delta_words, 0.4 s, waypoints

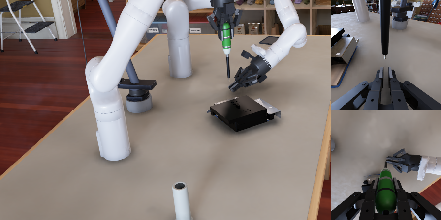R 153 600 1792, 1 100 -3, 94 0 33, 31. L 177 819 1801, -83 47 -29, -33 0 94, 10. Camera 851, -5 44 90, 99 12 0

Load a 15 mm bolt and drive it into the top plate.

R up 8 near 6 close 30 L right 7 up 4 away 3
